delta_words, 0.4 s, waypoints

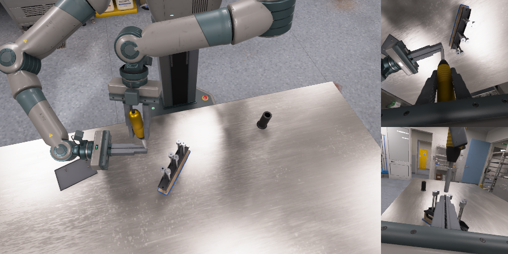R -141 741 335, 99 8 7, 7 0 -100, 2. L -134 608 326, -3 91 -41, 100 -1 -9, 33. Camera 922, 2 87 50, 100 -3 0

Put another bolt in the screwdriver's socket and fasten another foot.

R up 1 close 2 L down 6 tipaway 0 close 33
